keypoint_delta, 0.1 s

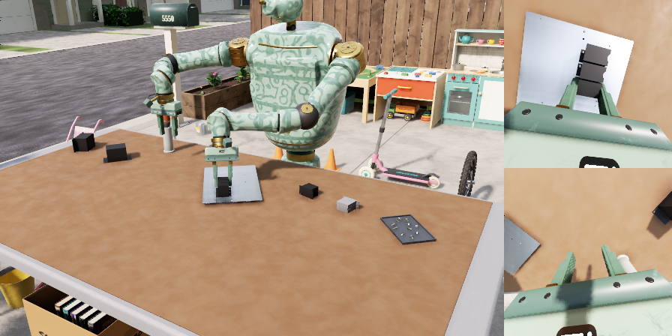R -335 530 1722, 0 100 0, -91 0 42, 50. L -114 630 1449, 2 94 -34, -100 -1 -7, 35. Base. Camera 662, -1 37 93, 100 3 0

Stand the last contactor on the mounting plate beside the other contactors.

R500500500 L500500500486499499516499501 B500500500
